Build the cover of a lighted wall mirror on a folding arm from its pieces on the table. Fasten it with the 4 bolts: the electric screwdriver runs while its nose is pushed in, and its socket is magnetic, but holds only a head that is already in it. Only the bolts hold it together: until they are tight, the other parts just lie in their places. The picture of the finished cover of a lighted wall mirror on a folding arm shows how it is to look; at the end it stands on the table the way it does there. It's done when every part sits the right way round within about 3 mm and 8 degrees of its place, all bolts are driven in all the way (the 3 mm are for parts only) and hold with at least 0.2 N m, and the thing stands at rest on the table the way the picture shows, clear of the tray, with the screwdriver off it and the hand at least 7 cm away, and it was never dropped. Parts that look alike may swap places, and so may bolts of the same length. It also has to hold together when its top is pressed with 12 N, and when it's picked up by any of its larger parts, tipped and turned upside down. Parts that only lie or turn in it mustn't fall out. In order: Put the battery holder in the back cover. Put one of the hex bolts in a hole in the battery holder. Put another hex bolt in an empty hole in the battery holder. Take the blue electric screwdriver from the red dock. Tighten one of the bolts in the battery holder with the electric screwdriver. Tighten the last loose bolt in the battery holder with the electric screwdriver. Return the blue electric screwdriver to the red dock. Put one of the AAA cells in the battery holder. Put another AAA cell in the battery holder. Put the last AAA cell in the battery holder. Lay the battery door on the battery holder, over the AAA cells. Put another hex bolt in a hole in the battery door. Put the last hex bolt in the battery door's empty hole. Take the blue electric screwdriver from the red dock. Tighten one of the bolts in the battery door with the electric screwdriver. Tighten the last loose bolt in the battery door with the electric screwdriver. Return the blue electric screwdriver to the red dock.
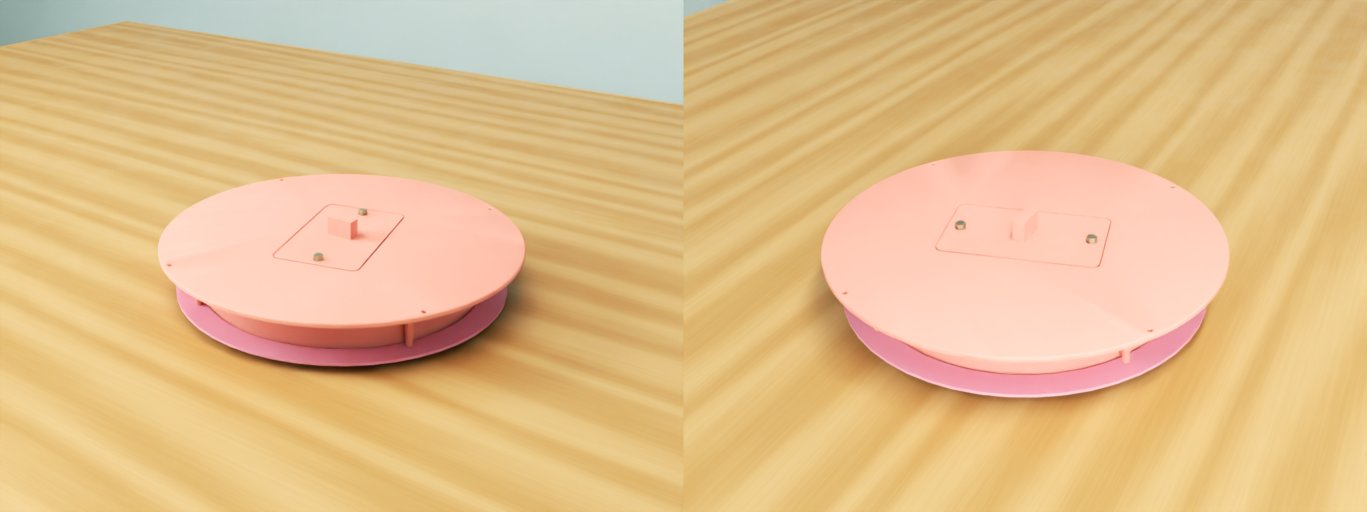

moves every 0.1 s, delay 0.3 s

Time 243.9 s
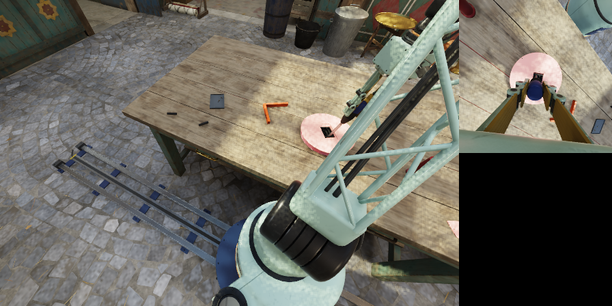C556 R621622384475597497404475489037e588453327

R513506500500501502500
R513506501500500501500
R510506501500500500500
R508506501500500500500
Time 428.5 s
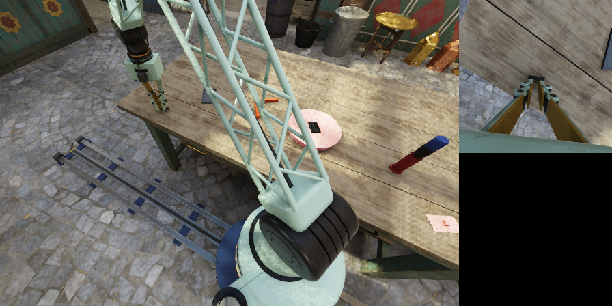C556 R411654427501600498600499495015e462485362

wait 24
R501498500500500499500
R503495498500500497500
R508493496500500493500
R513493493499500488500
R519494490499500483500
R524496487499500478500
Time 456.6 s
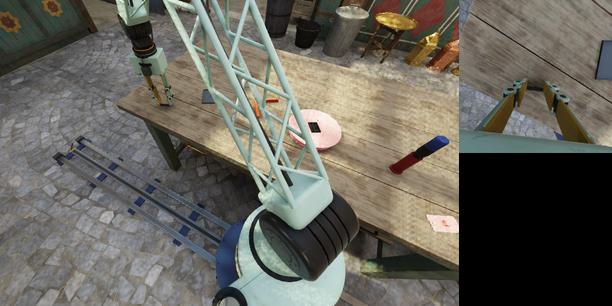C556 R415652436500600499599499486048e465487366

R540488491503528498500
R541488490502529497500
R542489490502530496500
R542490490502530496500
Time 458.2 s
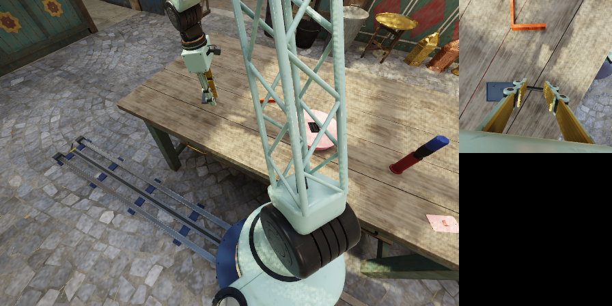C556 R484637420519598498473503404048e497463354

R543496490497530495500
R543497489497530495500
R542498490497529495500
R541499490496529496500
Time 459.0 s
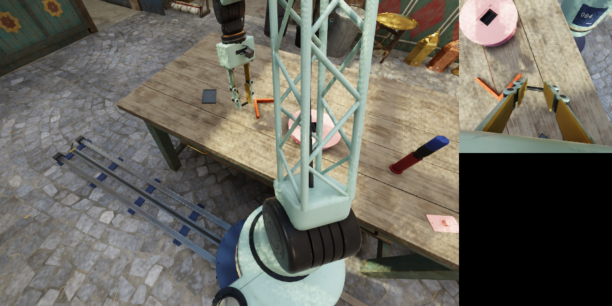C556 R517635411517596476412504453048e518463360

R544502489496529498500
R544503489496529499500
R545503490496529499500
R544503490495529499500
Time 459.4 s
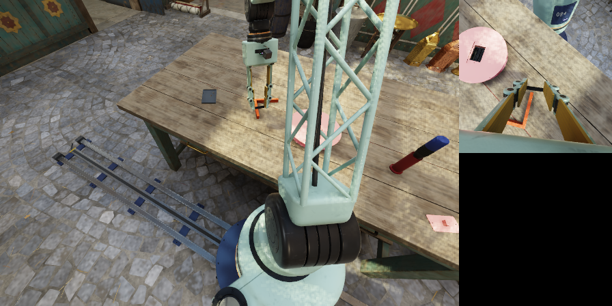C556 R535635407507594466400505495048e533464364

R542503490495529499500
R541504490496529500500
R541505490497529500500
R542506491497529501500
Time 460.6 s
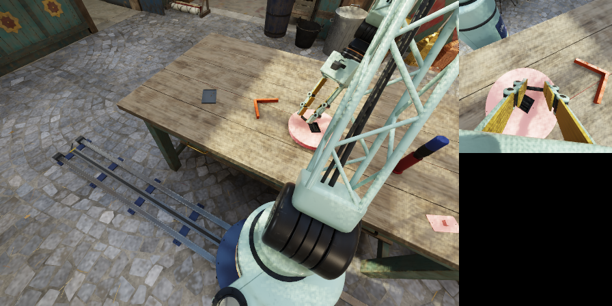C556 R589642396455586478471509595048e591471359

R516505496500512500500
R510503498500507500500
R505501500
hold
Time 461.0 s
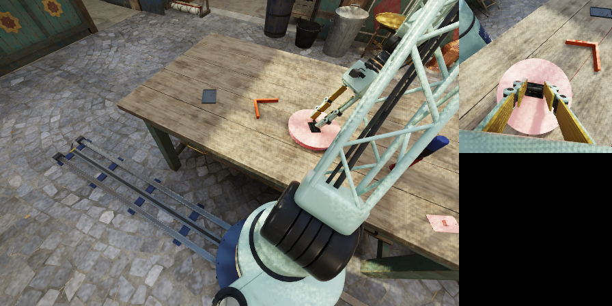C556 R598645394449585488492509599048e603474353

hold
hold
hold
hold
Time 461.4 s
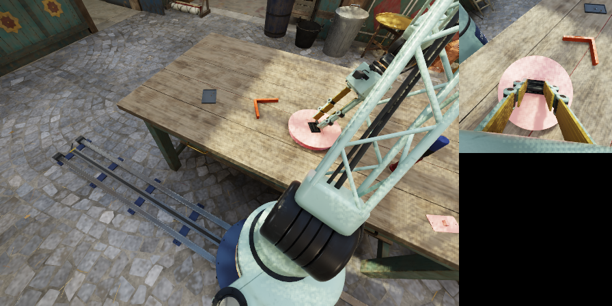C556 R599645394449585489495509599048e604474353

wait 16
R501502500
R502504500
R502507500
R502507500
R501506500
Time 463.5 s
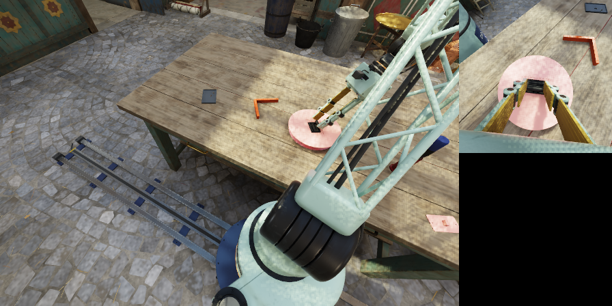C556 R600646394449585489494509599048e604474353

R501504500
R500502501
hold
R500500502
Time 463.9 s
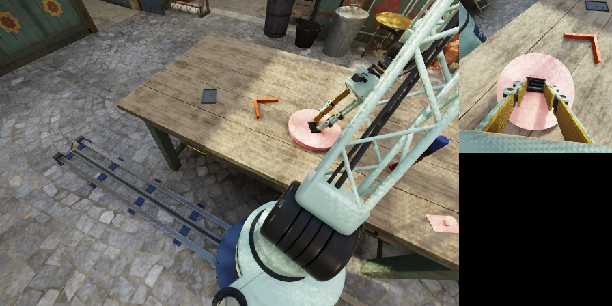C556 R600648394449585489494509599048e606476354

R500500501501501500500
R500500500502501500500
R500500499504500500500
R500501500505500500500
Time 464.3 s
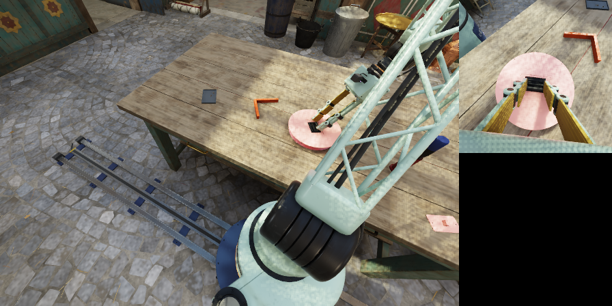C556 R600648394449586490495509599048e606476355

R501501499505500500500
R501501499504500501500
R500501499502500501500
R500501500501500500500
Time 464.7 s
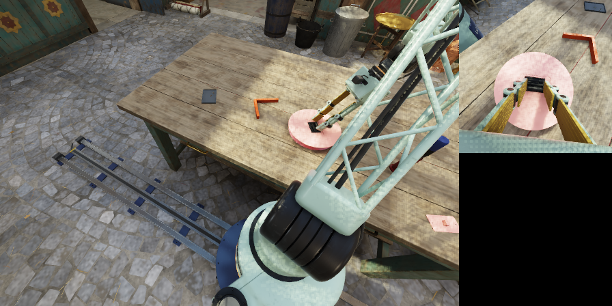C556 R600649394449586495495503600048e606475352

hold
hold
hold
hold
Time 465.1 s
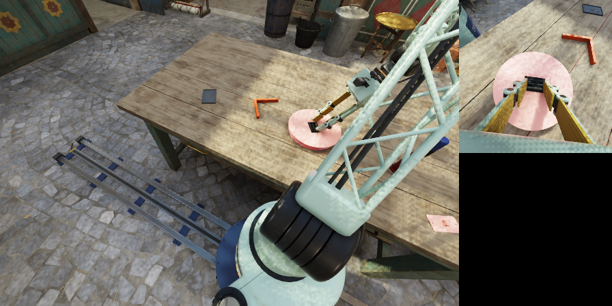C556 R600649394449586497495500600048e607475351

hold
R500500500500500500515
R500500500500500500505
hold
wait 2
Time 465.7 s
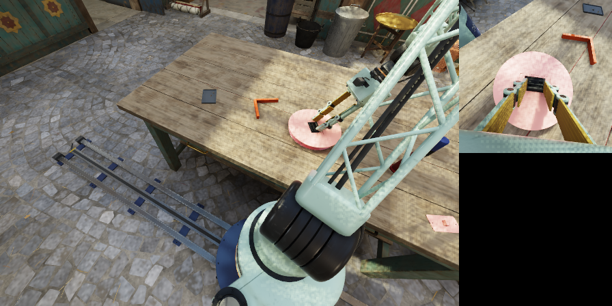C556 R600649394449586497495500600056e607474351

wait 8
R499500500
R497499500500500500494
R496499499
R495499499
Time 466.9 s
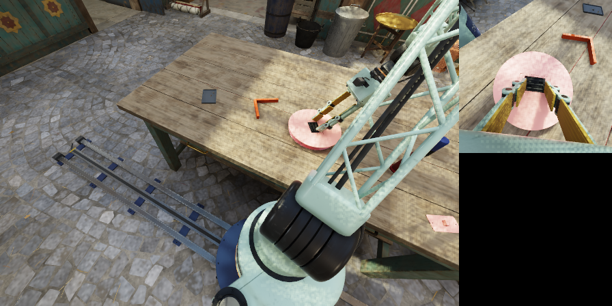C556 R600649394449586497495500600053e607474351

R496499499
hold
hold
R501500500500500501483
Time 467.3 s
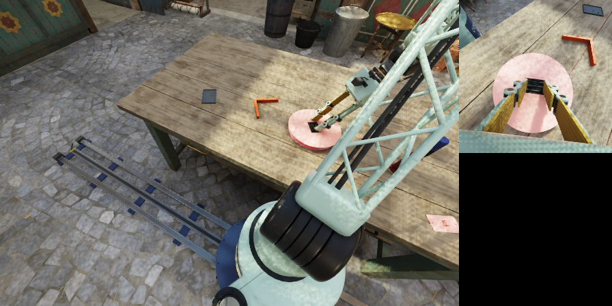C556 R598648394449586497495500600047e606474351

R501501500
R501501500500500500500
hold
R499500500
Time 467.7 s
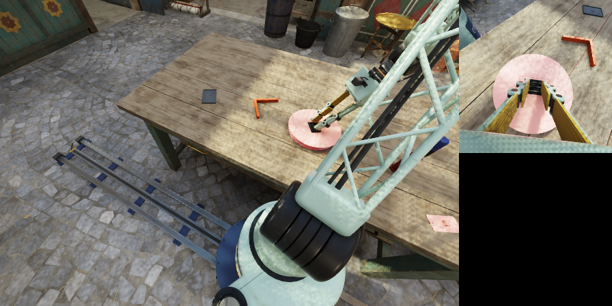C556 R598648394448586497495500600030e606474351

R500503500
R500504500
R500504500500500500503
R500502500500500500503
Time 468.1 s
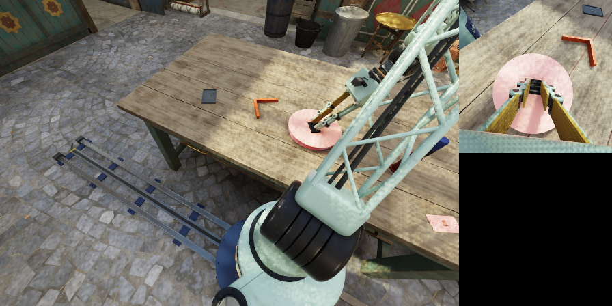C556 R598649394449586497495500600030e606474352

R501501499500500500503
R502501500500500500495
R503501500
R503502500
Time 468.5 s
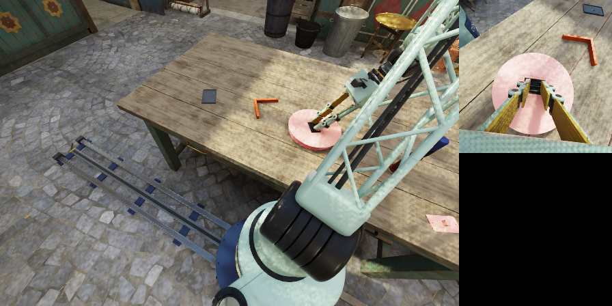C556 R599650393448586497495500600030e607475352

R503502500
hold
hold
hold
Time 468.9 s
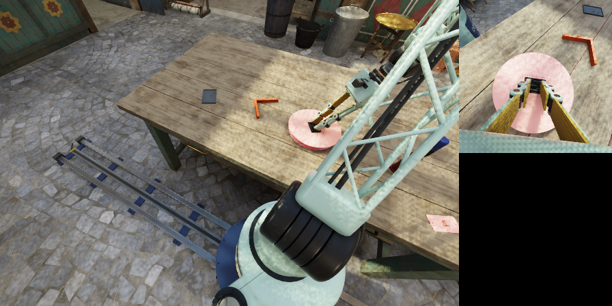C556 R599650393448585497495500600028e607475352

hold
hold
hold
hold
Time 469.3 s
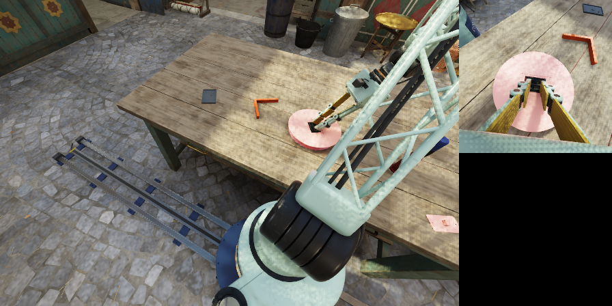C556 R600650394448586497495500600028e607475352

R500501500
R500500500
R499498500
R498497500
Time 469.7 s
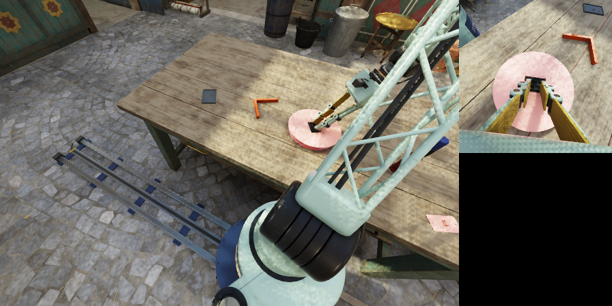C556 R600650393448586497495500600028e607475352

R497498499
R497502500
R497503500
R499502500
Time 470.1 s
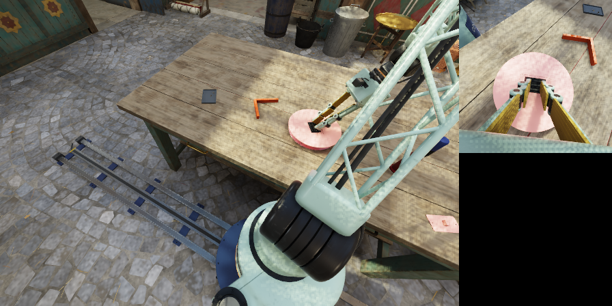C556 R599649393449586497495500600028e606474351

R501501500
R502501501
R503501501
R504502501
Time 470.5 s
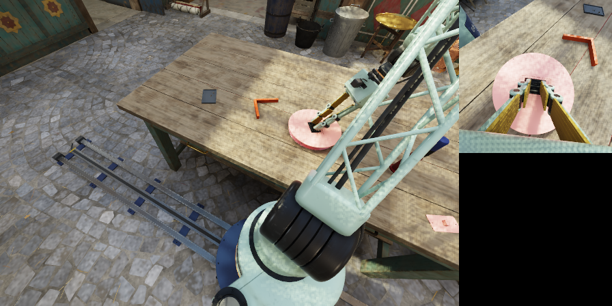C556 R598650393449586497495500600028e606475352

R504501501
hold
R502500500
R498498500
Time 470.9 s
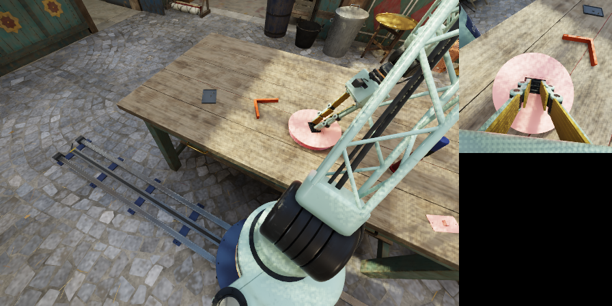C556 R599650393448585497494500600028e607475352

R497498500
R496501500
hold
R499502500
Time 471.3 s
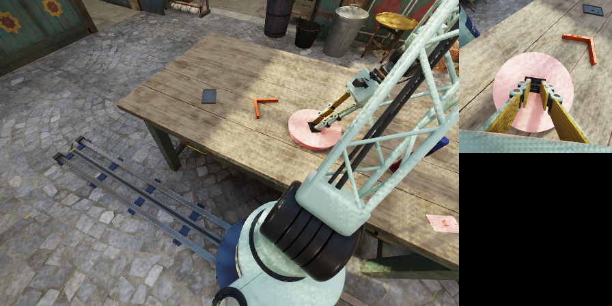C556 R599649394449586497495500600028e607474352

R501501500
R502501500
R503501500
R504501500
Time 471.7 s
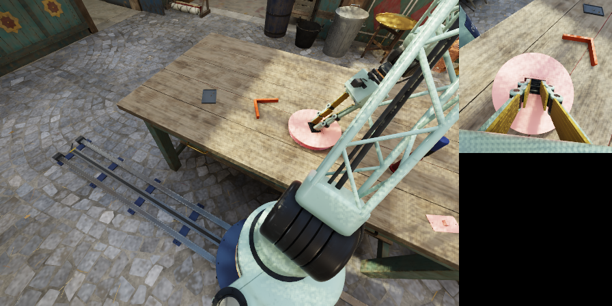C556 R599650394449586497495500600028e606475352

hold
R502500501
R500498501
R498498500
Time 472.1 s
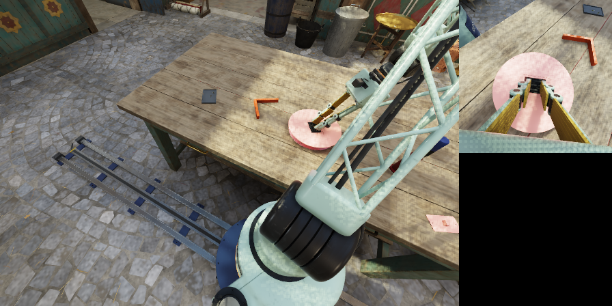C556 R600650394448586497495500600028e607475352

R497499500
R497502500
R498503499
hold
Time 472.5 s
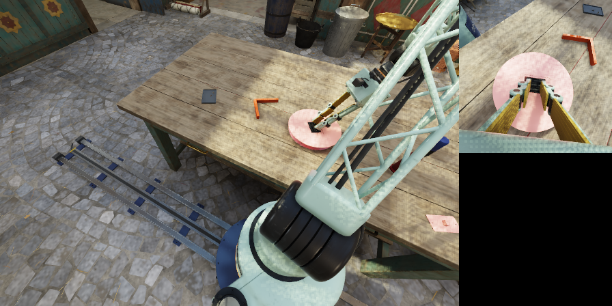C556 R599649394449586497495500600028e606474352

R501502499
R502501500
R503501500
R503502500
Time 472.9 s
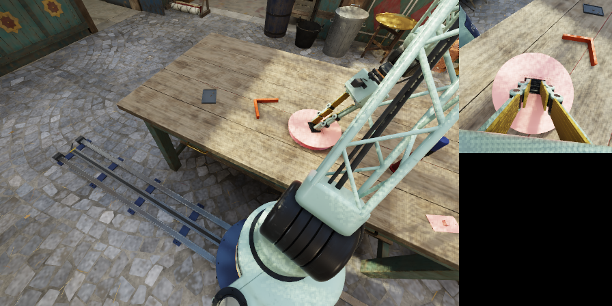C556 R599650394449586498495500600028e607475352

hold
R502502500
hold
hold
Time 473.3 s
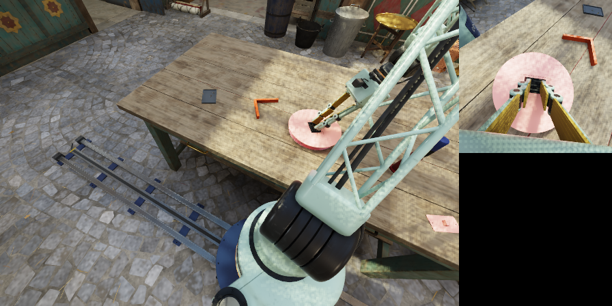C556 R599650394448585497495500600028e607475352

hold
hold
hold
hold
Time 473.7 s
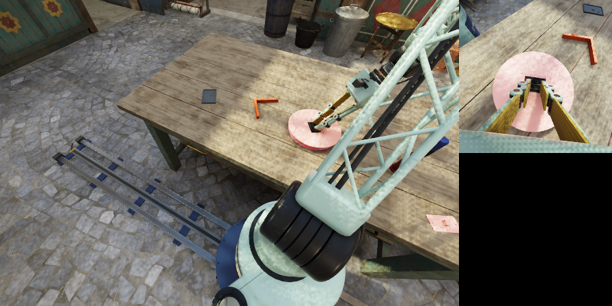C556 R600650394448586497495500600028e607475352

hold
hold
hold
hold
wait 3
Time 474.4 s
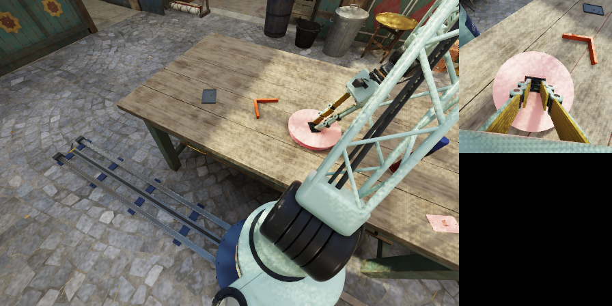C556 R600650394449586497495500600028e607475352

hold
hold
hold
hold
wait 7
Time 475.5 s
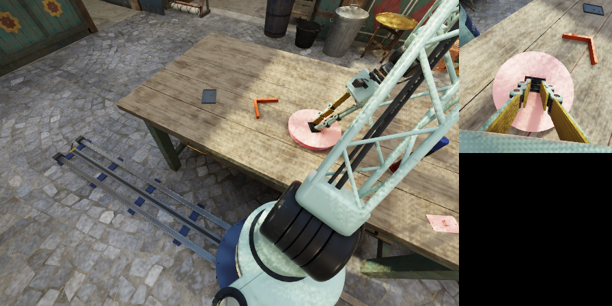C556 R600650394449586497495500600028e607475352

hold
hold
hold
hold
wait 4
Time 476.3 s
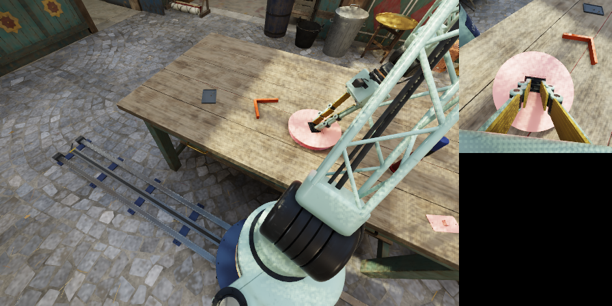C556 R600650394449586497495500600028e607475352

hold
hold
hold
hold
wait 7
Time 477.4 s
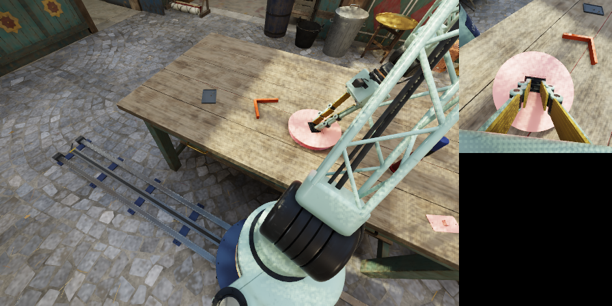C556 R600650394449586497495500600028e607475352

hold
hold
hold
hold
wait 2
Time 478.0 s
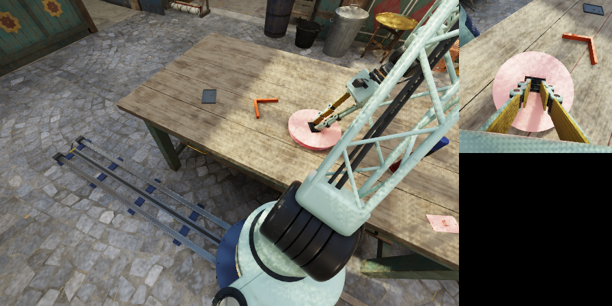C556 R600650394449586497495500600028e607475352

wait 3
R500500500
R500498500
R502495497500499500500
R505492493500498499500
R510489487500496498500
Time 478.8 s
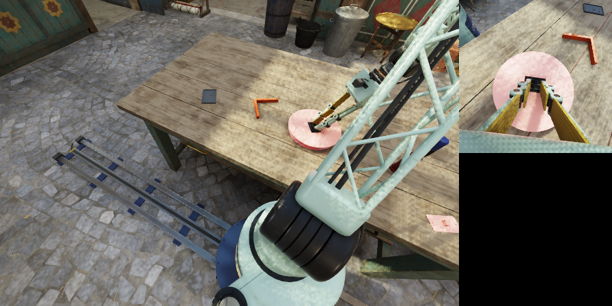C556 R600649393449586497495500600028e607475352

R515486480500493497500
R522486473500491496504
R528487467500489495500
R531489463500487494500
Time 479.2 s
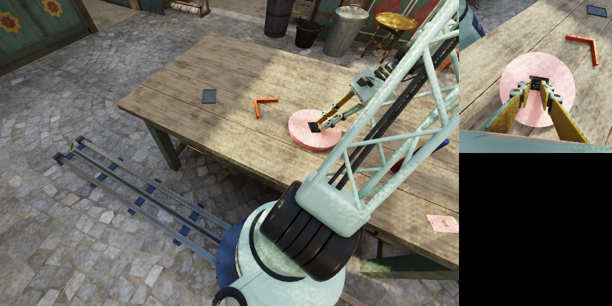C556 R604645388451587495489500599028e606471347

R532490461500486494500
R532491460500485493500
R533493460500485493500
R533494458500485493500
